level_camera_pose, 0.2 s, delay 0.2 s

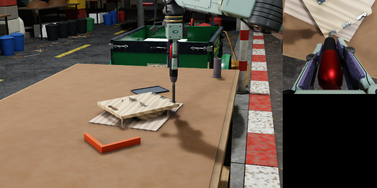R 112 293 1393, 0 100 -1, -3 1 100, 29. Base. Camera 483, -1 28 96, 100 2 0
R528573598500600499497501600029 B500500500

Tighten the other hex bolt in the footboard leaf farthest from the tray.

R528575598500600499497501600015
